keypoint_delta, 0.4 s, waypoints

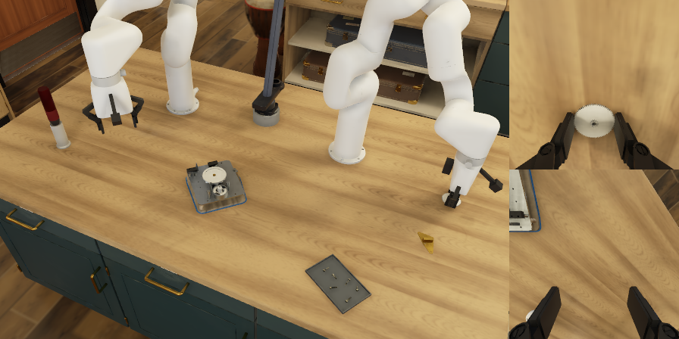R -398 775 1039, 0 100 0, -94 0 -34, 85. L 606 957 930, 0 100 0, -47 0 -88, 54. Camera 1739, 0 68 74, 100 0 0

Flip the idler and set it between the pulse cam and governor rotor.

R510496498 L496475500505500514491500486
